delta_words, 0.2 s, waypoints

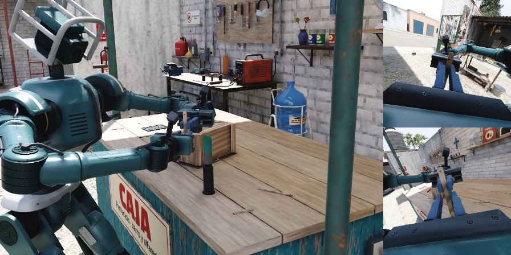R -32 299 1121, 31 0 95, 95 0 -31, 24. L -26 273 1137, -31 0 -95, -95 0 31, 11. Base. Camera 599, -1 24 97, 100 3 0

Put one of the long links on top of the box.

R tipaway 0 close 24 L close 10 B500500500
